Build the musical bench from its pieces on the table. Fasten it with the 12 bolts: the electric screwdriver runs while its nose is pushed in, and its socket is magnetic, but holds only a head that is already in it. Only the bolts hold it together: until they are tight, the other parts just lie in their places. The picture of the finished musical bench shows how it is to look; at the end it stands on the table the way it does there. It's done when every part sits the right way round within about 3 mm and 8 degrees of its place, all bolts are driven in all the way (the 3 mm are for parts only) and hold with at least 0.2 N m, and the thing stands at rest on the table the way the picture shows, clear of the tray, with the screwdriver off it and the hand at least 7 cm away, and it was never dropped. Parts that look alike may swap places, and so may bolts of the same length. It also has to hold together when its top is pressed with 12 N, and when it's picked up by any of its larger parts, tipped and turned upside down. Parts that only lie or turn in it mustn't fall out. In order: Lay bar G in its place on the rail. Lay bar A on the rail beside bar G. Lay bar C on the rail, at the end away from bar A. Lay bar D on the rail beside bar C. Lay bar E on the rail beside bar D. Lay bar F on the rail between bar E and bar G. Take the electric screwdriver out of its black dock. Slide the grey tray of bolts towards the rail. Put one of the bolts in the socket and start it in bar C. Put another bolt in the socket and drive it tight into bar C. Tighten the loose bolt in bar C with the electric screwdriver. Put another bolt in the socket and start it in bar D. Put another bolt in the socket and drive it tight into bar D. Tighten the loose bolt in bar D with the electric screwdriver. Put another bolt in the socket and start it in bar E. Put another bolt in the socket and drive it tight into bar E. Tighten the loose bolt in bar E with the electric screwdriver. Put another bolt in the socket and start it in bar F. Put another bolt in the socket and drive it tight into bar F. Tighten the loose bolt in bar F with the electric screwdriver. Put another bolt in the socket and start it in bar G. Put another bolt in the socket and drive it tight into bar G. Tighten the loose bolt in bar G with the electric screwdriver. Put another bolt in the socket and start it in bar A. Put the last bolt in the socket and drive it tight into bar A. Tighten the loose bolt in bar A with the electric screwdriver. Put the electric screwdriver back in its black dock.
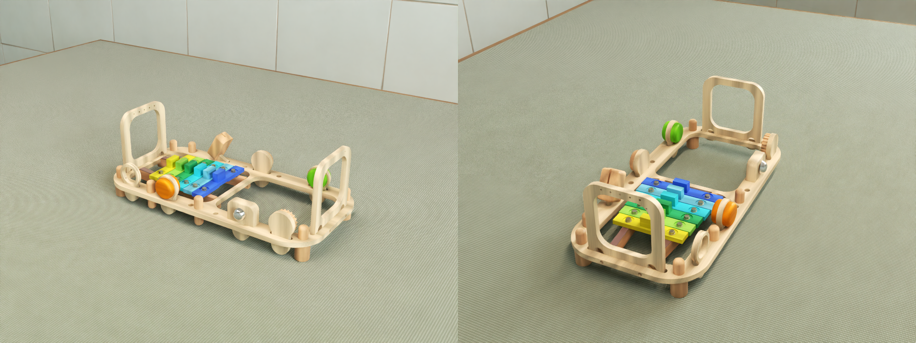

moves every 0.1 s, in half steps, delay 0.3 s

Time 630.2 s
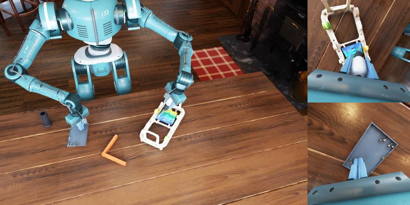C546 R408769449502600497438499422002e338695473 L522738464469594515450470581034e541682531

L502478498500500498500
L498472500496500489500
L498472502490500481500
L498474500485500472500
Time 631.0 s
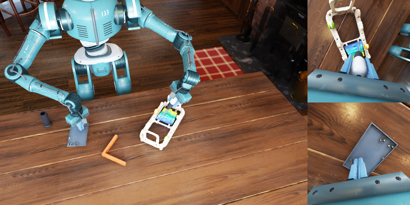C546 R408769449502600497438500422002e338695473 L525732462471595514449472581034e541680529

L502494498490500481500
L502496498
L502498498
L500500500500500500500
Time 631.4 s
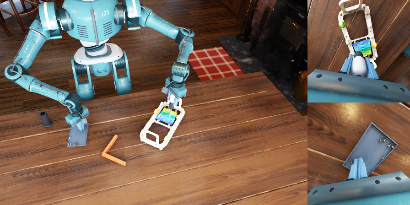C546 R408769449502600497438500422002e338695473 L526729460494600502445495584034e544678533

hold
L500498502
hold
hold
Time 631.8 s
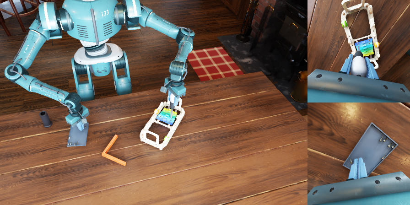C546 R408769449502600497438500422002e338695473 L527729460498600500445499584034e544678534

hold
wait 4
L498498500500500498500
hold
hold
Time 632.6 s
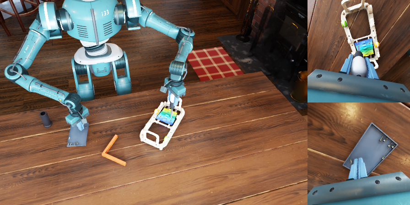C546 R408769449502600497438500422002e338695473 L527729460498600500445499584034e544678534

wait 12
L500502500
L500510502
L501518504
L503520504
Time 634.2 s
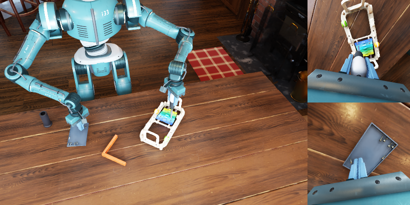C546 R408769449502600497438500422002e338695473 L527729460499600499445500584034e544678534

L502520502
L502516500
L500512500
L500506500
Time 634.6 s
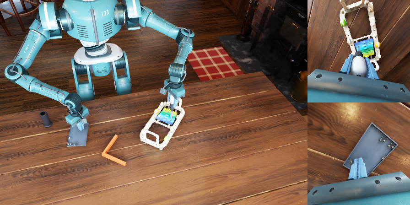C546 R408769449502600497438500422002e338695473 L527733461499600499445500584034e544679535

L498504500e502494500
hold
L500502498
hold
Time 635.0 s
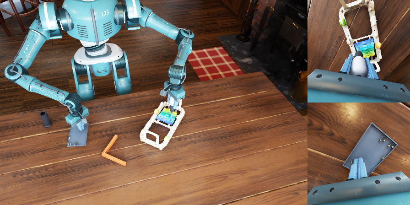C546 R408769449502600497438500422002e338695473 L527735461499600499445500584034e544680535

L500504500
L498502502
hold
L498502502
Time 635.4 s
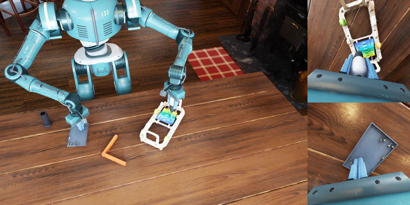C546 R408769449502600497438500422002e338696473 L527735461499600500445500584034e544679534

L498502500
hold
L500502498
L502502498
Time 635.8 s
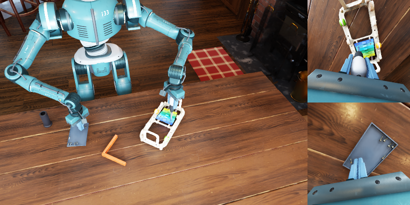C546 R408769449502600497438500422002e338696473 L527735461499600499445501584034e544679535

hold
L502502500
L500502502
hold
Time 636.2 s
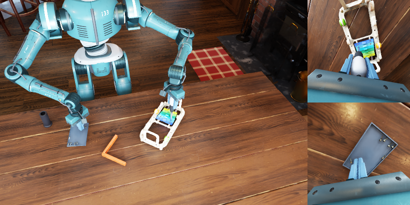C546 R408769449502600497438499422002e338696473 L527735461499600500445500584034e544679534

hold
L500502500
hold
hold
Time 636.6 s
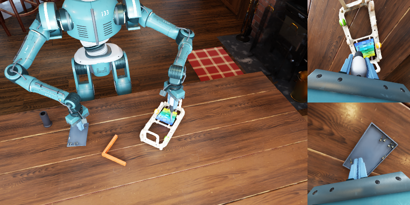C546 R408769449502600497438500422002e338696473 L527735461499600499445500584034e544679535

hold
hold
hold
hold
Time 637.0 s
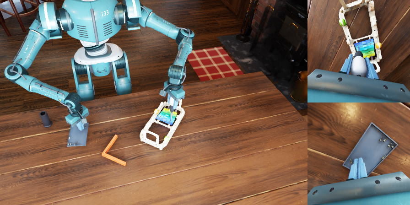C546 R408769449502600497438500422002e338696473 L527735461499600499445500584034e544679535

hold
hold
L500500500
hold
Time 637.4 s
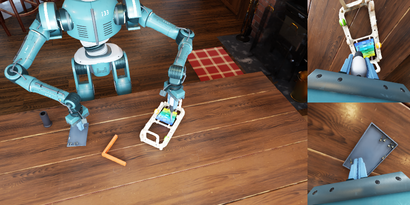C546 R408769449502600497438500422002e338696473 L527735461499600499445500584034e544679535

hold
hold
hold
hold
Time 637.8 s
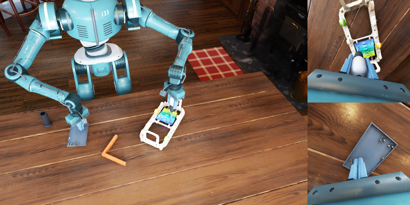C546 R408769449502600497438500422002e338696473 L527735461499600499445500584034e544679535

hold
hold
hold
hold
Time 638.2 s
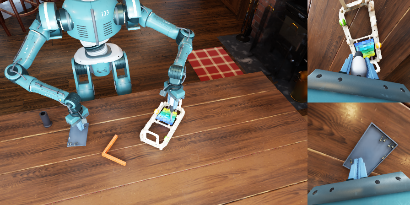C546 R408769449502600497438500422002e338696473 L527735461499600499445500584034e544679535

hold
hold
hold
hold
